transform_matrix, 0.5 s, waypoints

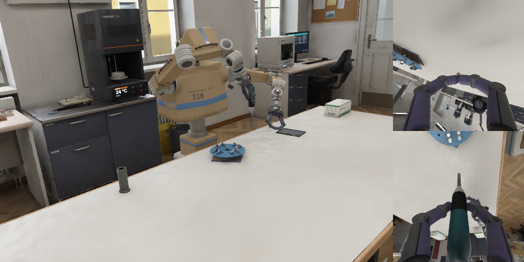R 452 10 268, 13 37 -92, -94 35 1, 24, tips 0 -19 145, 0 21 146. L 469 187 67, 42 -59 -69, 51 78 -35, 0, tips 0 7 130, 0 -6 130. Base. Camera 1536 -1216 643, -75 59 -31, 63 77 -7
right matrix: -0.327 -0.937 0.127 0.452 -0.862 0.350 0.366 0.010 -0.387 0.010 -0.922 0.268; gripper: 0.024; thumb: 0.000 -0.019 0.145; index: 0.000 0.021 0.146
left matrix: -0.746 0.513 0.424 0.469 0.205 0.784 -0.587 0.187 -0.633 -0.351 -0.690 0.067; gripper: 0.000; thumb: 0.000 0.007 0.130; index: 0.000 -0.006 0.130
base: 0.000 0.000 0.000

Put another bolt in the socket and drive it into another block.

right matrix: -0.327 -0.936 0.127 0.451 -0.862 0.351 0.366 0.010 -0.387 0.011 -0.922 0.268; gripper: 0.009; thumb: 0.000 0.008 0.132; index: 0.000 -0.020 0.122
left matrix: -0.821 0.360 0.443 0.468 0.004 0.779 -0.627 0.173 -0.571 -0.513 -0.641 0.069; thumb: 0.000 0.005 0.128; index: 0.000 -0.002 0.128
